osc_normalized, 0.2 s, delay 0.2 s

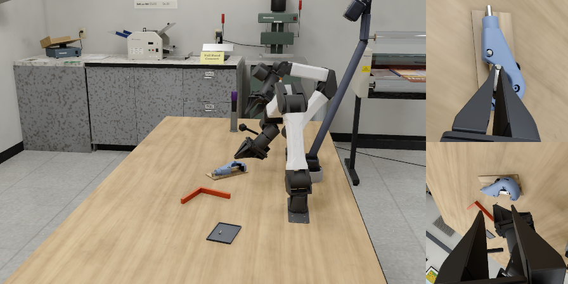R 266 -212 211, 40 47 -79, -71 -38 -59, 33. L 302 -1 83, 65 11 -75, 40 -89 22, 6. Camera 153 1757 693, 13 -95 -30, -99 -14 0

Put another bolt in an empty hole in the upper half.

[0.000, 0.000, 0.000, 0.000, 0.000, 0.000, 0.11, -0.094, -0.063, -0.016, -0.020, -0.048, -0.071, 0.98]
